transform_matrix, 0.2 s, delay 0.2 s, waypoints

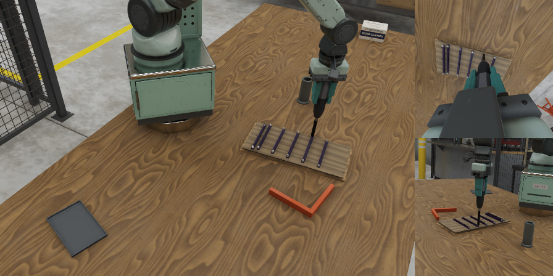R 236 414 170, -1 1 -100, 22 97 0, 30. Camera 1068 -148 809, -74 19 -65, 24 97 1
matrix: -0.975 0.223 -0.013 0.236 0.223 0.975 0.006 0.414 0.014 0.003 -1.000 0.170; gripper: 0.030

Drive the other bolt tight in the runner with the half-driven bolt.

matrix: -0.974 0.224 -0.020 0.237 0.224 0.975 -0.011 0.414 0.017 -0.016 -1.000 0.169; gripper: 0.000
